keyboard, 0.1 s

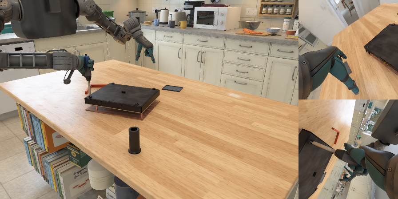R -248 313 1149, 82 33 46, -49 3 87, 0, tips 65 96 78, 21 32 75, 5 29 62, -11 30 63. L -24 332 1414, 0 100 0, -85 0 52, 72, tips 15 13 123, 15 -106 124, 6 -44 75, -10 -40 66. Base. Camera 521, 0 38 92, 100 1 0

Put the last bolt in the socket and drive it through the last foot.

L> x1
